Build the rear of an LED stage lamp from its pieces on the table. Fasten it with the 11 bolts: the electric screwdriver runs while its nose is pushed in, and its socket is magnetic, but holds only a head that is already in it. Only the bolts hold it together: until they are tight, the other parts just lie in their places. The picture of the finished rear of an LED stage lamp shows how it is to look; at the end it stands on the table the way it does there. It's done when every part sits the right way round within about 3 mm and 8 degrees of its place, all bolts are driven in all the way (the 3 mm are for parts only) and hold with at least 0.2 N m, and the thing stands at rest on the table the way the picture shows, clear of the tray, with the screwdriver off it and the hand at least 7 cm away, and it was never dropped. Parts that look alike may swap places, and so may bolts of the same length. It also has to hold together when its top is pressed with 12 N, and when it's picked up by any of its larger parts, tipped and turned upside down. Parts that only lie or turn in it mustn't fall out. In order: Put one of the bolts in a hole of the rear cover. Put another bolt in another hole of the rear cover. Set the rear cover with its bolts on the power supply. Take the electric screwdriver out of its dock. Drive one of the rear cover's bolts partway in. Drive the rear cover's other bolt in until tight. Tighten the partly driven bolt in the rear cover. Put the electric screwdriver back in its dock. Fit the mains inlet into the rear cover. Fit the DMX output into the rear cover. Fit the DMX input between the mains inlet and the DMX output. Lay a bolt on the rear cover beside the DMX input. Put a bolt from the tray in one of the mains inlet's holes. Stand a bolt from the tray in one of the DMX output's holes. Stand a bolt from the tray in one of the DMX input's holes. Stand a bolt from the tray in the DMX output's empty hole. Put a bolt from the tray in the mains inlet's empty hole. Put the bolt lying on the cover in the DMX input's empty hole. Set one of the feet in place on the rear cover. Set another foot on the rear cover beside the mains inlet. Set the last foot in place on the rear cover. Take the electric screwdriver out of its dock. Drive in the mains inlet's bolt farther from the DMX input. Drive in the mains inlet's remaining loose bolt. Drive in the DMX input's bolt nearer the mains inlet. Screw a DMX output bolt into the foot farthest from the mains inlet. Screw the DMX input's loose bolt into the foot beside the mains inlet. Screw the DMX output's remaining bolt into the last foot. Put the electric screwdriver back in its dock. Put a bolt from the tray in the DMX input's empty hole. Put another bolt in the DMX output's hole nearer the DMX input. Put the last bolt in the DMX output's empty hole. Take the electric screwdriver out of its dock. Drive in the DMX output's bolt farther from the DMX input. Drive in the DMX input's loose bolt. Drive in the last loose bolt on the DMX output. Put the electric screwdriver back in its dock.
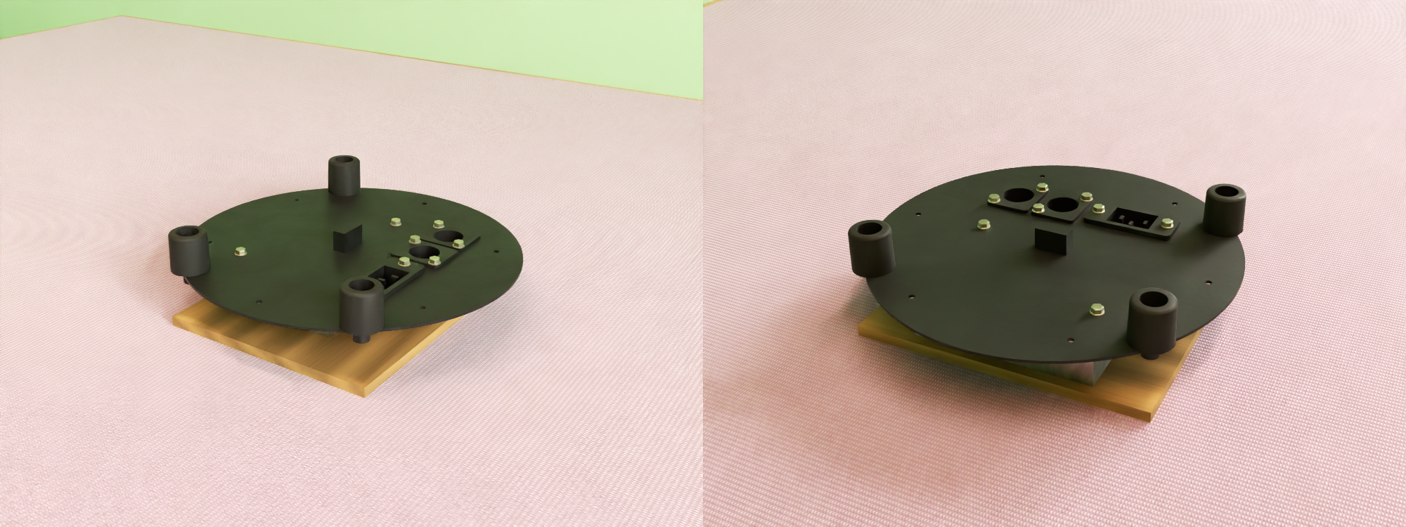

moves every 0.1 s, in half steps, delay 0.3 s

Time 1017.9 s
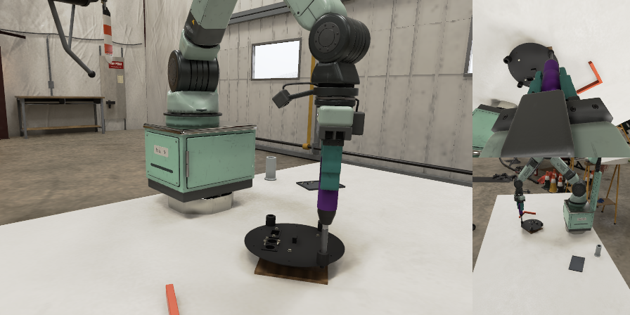C511 R542535388500600500480500402033e503420431

hold
hold
hold
hold
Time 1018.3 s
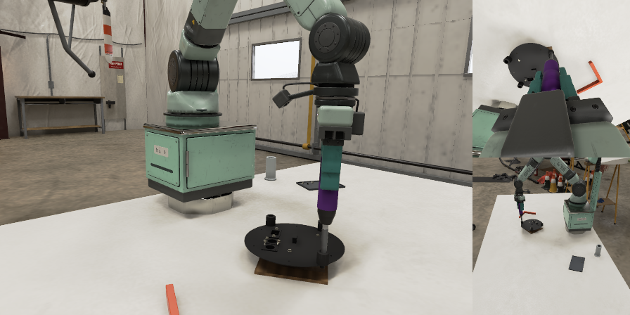C511 R542535388499600500479499402033e503419432

hold
hold
hold
hold
hold
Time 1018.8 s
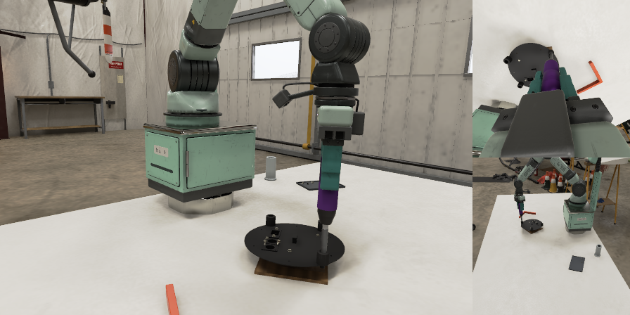C511 R542535388499600500479499402033e503419432

hold
hold
hold
hold
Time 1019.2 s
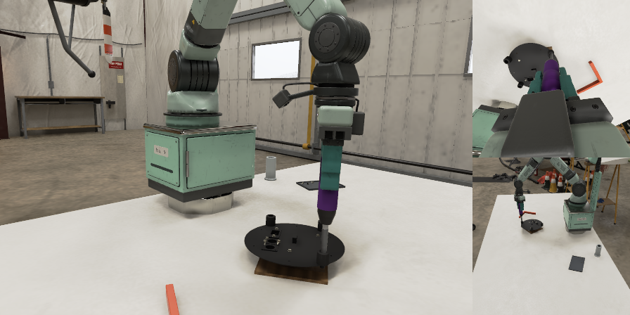C511 R542535388499600500479499402033e503419432

hold
hold
hold
hold
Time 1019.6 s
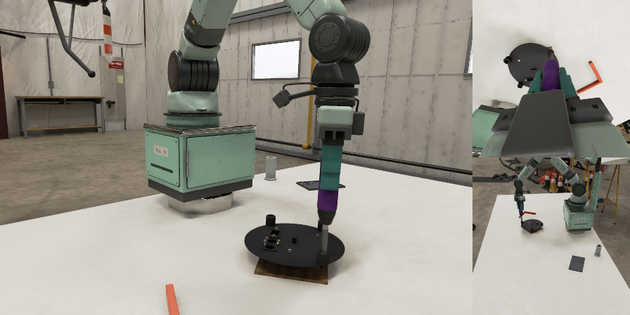C511 R542535388499600500479499402033e503419432

hold
hold
hold
hold
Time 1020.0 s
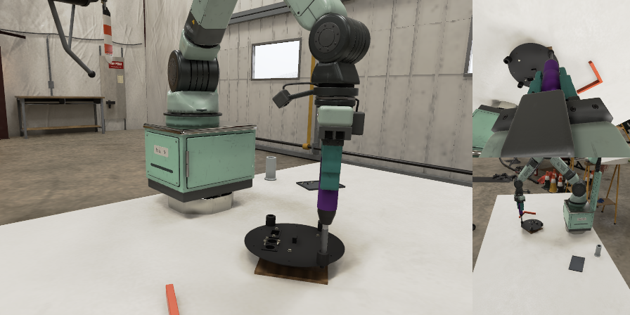C511 R542535388499600500479499402033e503419432

hold
hold
hold
hold
hold
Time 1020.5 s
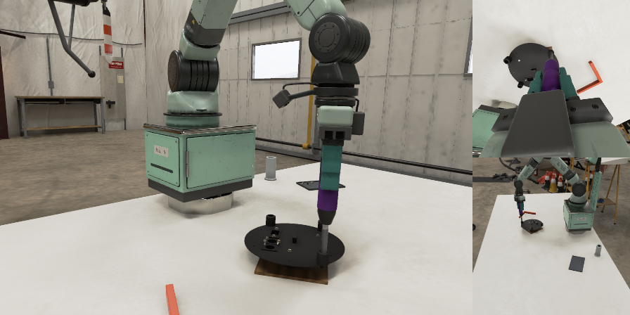C511 R542535388499600500479499402033e503419432

hold
hold
hold
hold
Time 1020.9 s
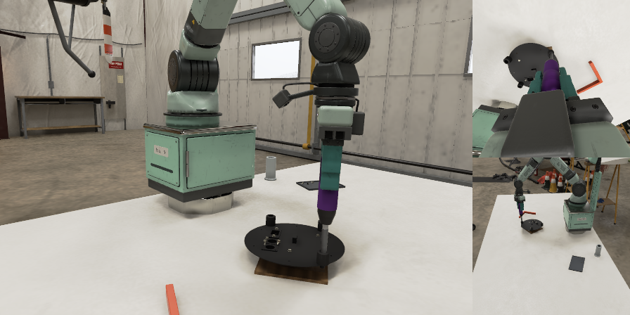C511 R542535388499600500479499402033e503419432

hold
R498504500
R498500500
R500492500
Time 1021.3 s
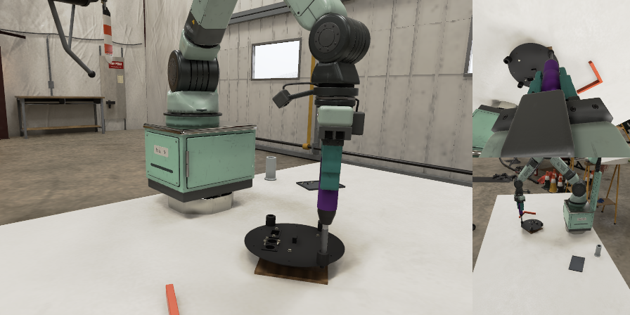C511 R542535388499600500479499402033e503419432

R500482502
R496472504
R492462508
R481468521
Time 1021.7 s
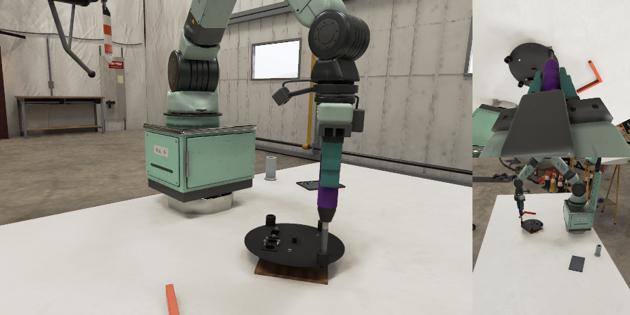C511 R542532388500600499479499402033e502418433

R466478536
R454494548
R444508556
R446518554
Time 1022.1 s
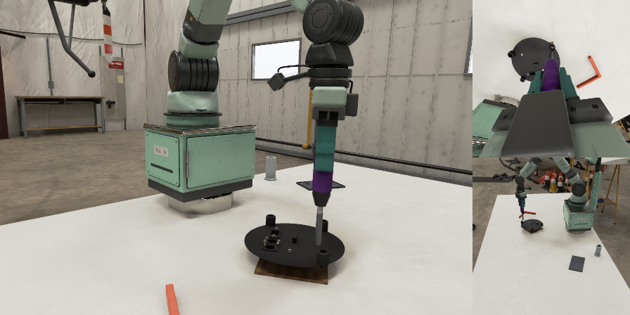C511 R538527392500600499479499402033e498413438

R456520544
R471518529
R487510515
R494504506
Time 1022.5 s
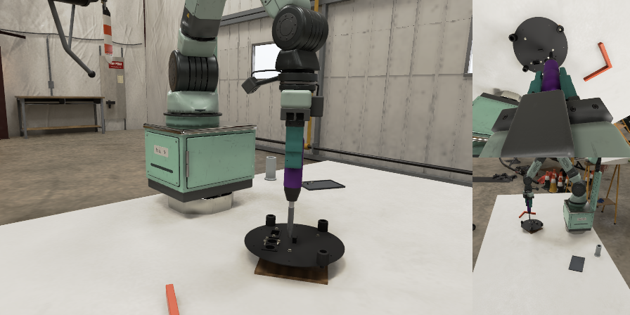C511 R526531404500600499479499402033e494408443

hold
hold
hold
R500500500
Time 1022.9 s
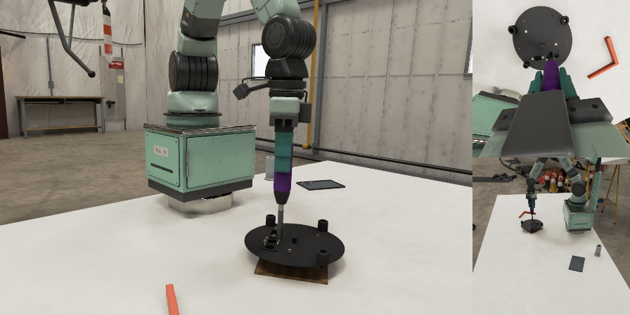C511 R525532406500600500479499402033e494408443

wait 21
R500500500
R500502500
R500504500
hold
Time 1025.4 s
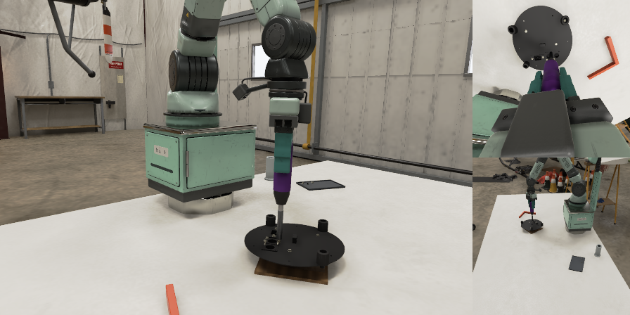C511 R525532406500600500479499402033e494408443

R500502500
R500504500
R500498500
hold
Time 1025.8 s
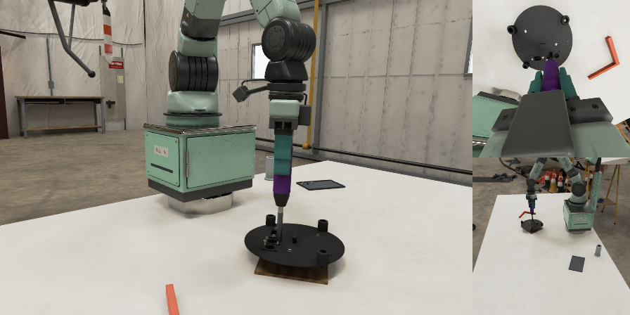C511 R525533406500600500479499402033e494408442

hold
hold
hold
hold
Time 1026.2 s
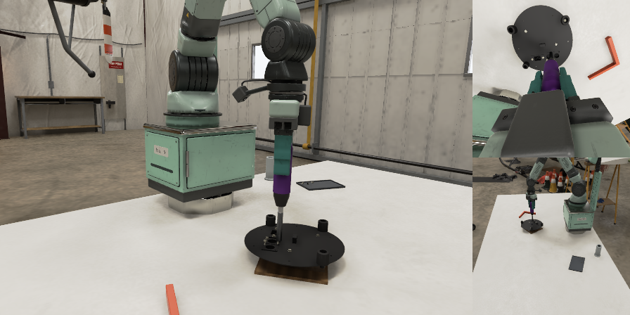C511 R525533406500600500479499402033e494408442

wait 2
R500502500
R500504500
R500506500
R500506500
hold
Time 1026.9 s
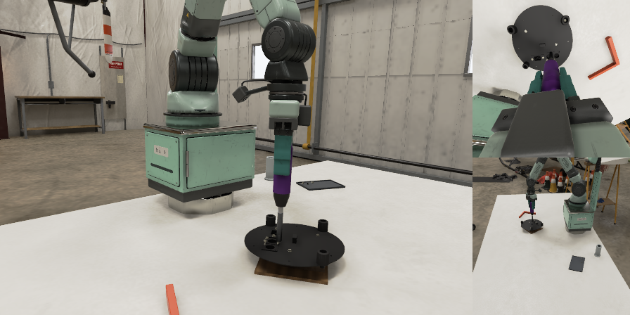C511 R525533406500600500479500402033e494408442

hold
R500498500
R500494500
hold
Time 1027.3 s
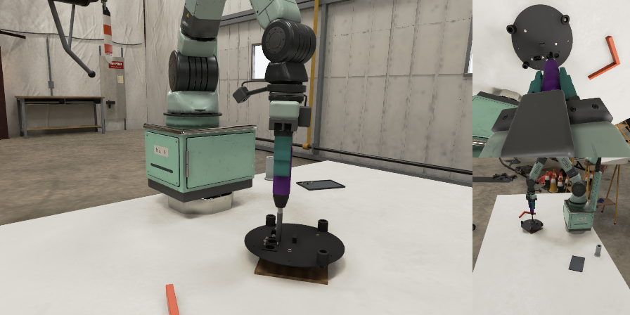C511 R525534406499600500479500402033e495409442

R500496502
hold
hold
R500500500
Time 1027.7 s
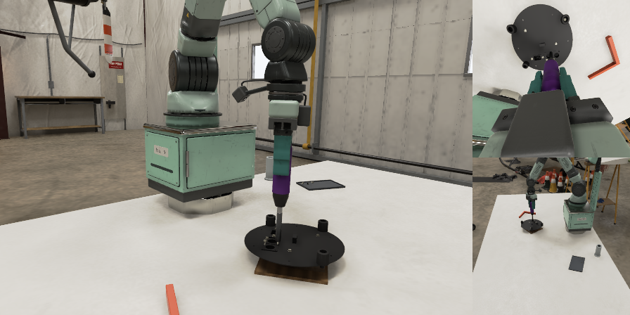C511 R525533406499600500479499402033e494408442

hold
hold
hold
hold
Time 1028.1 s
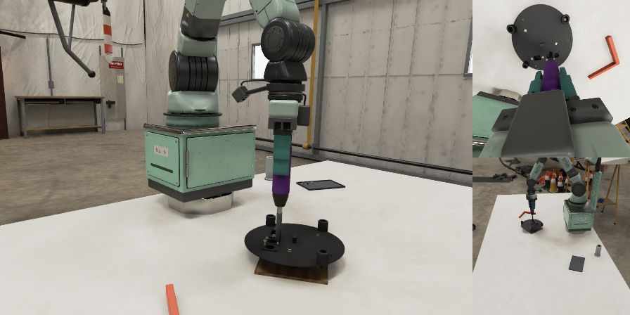C511 R525534406499600499479499402033e494408442

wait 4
R500496500
R500492500
R500482502
R500474508
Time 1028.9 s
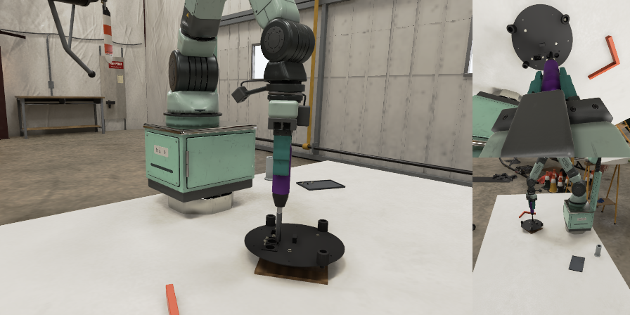C511 R525533406499600499479499402033e494408442

R499470522
R498466540
R499472562
R500480582
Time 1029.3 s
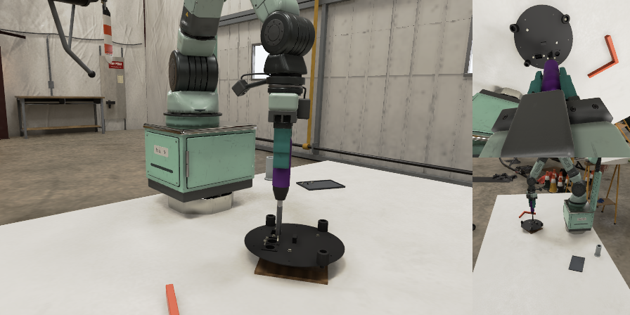C511 R525529408500600499479499402033e492405446

R498490584
R497498574
R498504550
R499506530
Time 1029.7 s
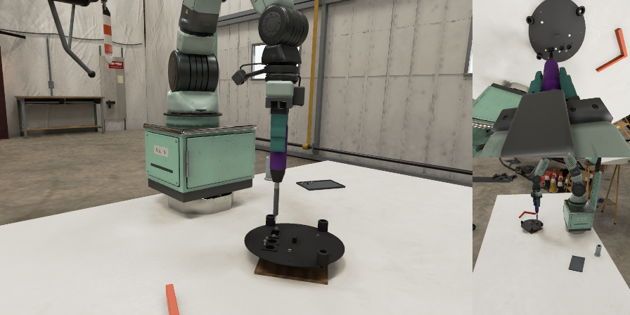C511 R524525424500600499480499402033e490400458

R499504514
hold
hold
R500498500
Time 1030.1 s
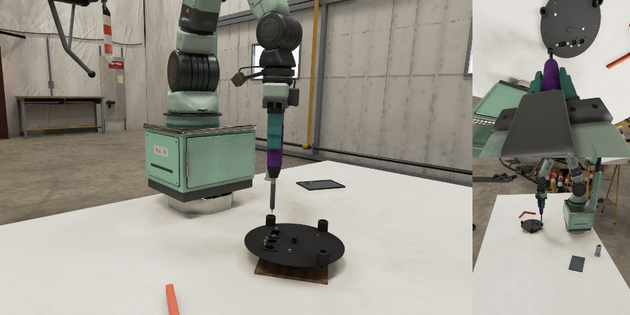C511 R524526431500600499479499402033e491399461

hold
hold
hold
hold
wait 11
